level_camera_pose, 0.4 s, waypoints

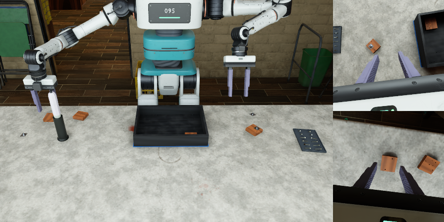R -552 726 1102, 0 100 0, 100 0 -1, 68. L 317 632 1083, 0 90 -43, -100 0 -1, 58. Base. Camera 781, 0 56 83, 100 0 0
R362681526500600500600500499068 L579658521500590457400500499058 B500500500

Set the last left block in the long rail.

R362684526500600500600500498068
